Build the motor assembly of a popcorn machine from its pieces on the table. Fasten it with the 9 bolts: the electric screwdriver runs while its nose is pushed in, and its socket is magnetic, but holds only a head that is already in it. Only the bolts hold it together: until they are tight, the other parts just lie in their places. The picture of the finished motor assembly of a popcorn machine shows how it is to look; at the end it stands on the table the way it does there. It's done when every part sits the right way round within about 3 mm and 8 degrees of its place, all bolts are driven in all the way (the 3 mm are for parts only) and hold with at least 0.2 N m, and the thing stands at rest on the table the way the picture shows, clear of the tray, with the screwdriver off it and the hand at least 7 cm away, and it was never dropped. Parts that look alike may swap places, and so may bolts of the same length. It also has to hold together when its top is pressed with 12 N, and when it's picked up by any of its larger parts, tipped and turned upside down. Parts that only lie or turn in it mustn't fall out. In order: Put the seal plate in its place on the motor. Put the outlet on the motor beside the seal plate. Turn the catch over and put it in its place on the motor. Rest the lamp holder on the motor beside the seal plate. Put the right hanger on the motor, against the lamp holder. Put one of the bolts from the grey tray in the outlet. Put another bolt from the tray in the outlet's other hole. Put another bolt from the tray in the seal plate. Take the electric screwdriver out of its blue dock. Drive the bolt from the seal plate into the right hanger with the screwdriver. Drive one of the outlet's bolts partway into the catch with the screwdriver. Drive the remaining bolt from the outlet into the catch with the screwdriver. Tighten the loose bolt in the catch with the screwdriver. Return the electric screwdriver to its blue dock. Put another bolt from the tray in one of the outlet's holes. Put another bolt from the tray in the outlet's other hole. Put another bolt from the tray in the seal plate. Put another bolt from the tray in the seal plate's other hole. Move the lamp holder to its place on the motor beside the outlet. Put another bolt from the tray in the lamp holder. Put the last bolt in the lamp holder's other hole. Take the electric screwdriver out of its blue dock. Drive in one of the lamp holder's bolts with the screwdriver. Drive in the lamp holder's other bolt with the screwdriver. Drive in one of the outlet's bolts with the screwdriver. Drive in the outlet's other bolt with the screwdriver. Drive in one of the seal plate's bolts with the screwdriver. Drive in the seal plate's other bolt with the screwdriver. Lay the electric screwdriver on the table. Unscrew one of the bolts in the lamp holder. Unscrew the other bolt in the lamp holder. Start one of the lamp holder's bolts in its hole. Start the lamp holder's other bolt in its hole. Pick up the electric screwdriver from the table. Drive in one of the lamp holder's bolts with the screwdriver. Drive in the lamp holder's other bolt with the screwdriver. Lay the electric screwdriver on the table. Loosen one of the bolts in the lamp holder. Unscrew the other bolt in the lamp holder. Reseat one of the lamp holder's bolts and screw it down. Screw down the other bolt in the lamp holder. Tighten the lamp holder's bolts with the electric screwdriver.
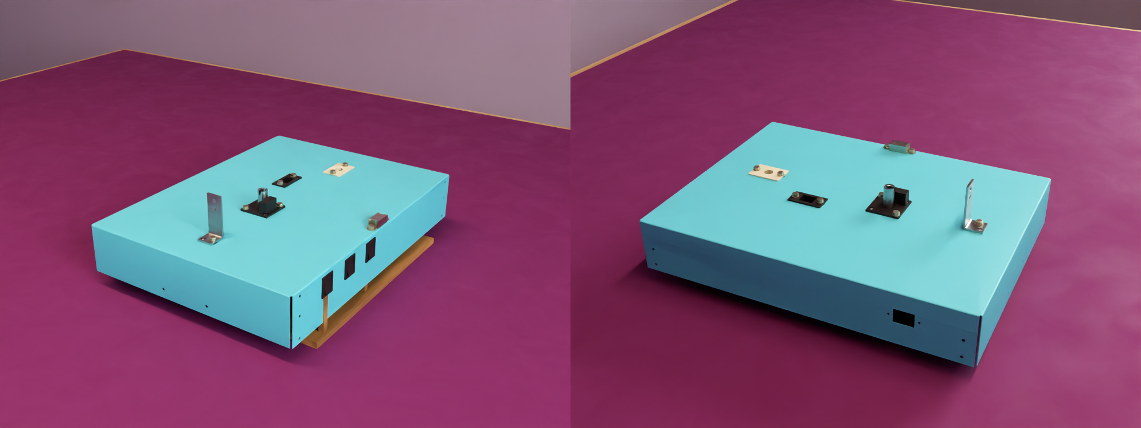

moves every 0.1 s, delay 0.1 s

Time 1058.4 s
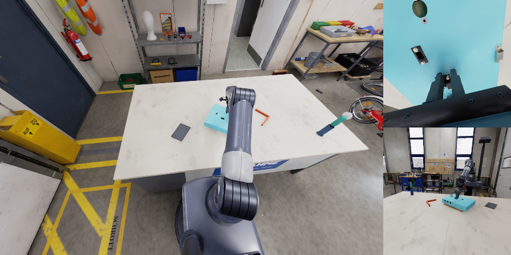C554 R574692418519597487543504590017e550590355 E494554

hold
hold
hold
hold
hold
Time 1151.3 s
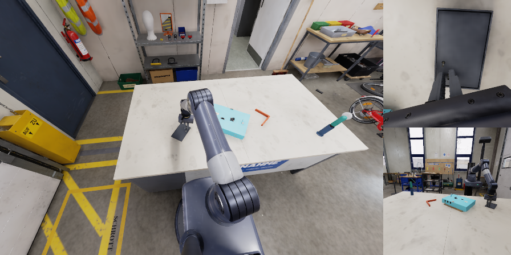C554 R487707402498599486401500513011e506590353 E494554

R500500500
R501501499
hold
R501499499
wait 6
R501500499
R500500498
hold
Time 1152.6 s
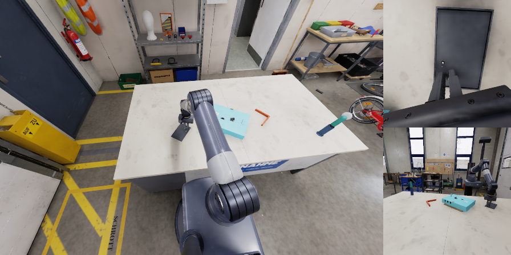C554 R487708403498599486401500513011e506590353 E494554

hold
hold
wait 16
R501500499500500500497
hold
R501500499500500500497
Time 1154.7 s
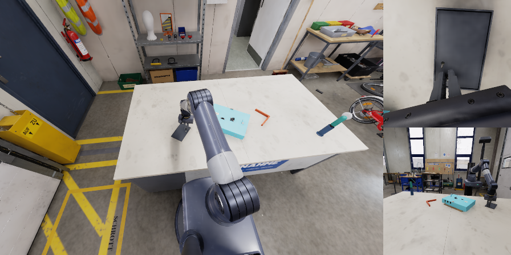C554 R487708402498599486401500513007e506590353 E494554

hold
hold
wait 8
R501498499500496500500
R502495499500490500500
R501493500500483500500
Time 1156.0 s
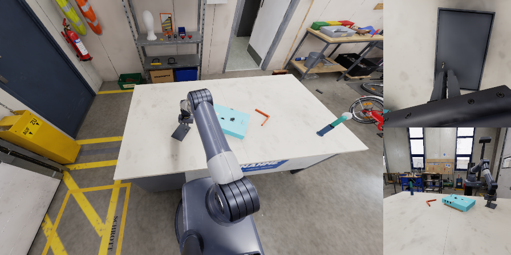C554 R487707402499599486400500506006e506590353 E494554

R500494500500477500500
R499496500500474500500
R500498500500473500500
R501499500500472500500
R501499500500473500500
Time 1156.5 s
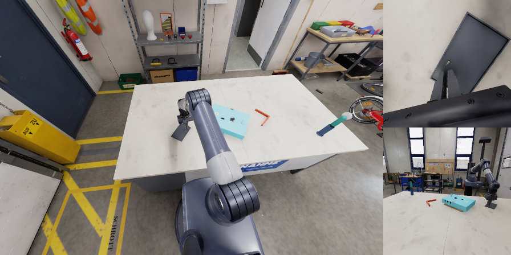C554 R487706403506599487409499458006e504589352 E494554

R500499500500474500500
R500499500500473500500
R501499500500473500500
R501499500500473500500
R500499500500473500500
